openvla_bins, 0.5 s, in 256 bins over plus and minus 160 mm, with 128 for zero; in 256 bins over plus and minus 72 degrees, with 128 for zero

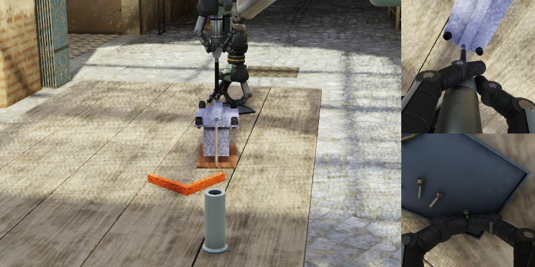R 120 -102 2274, -1 95 31, -81 -19 56, 0, tips 0 -9 129, 23 94 137, 0 6 131, -23 93 137. L 36 -232 1755, -1 96 27, -95 8 -31, 24, tips 0 14 144, 23 9 139, 0 -27 145, -23 -1 146. Camera 568, -1 -96 -29

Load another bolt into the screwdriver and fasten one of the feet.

128 128 128 128 128 128 0 128 128 128 128 123 130 128 128 128 128 123 131 128 128 128 128 128 128 19 128 128 128 128 128 128 128 128 128 128 128 128
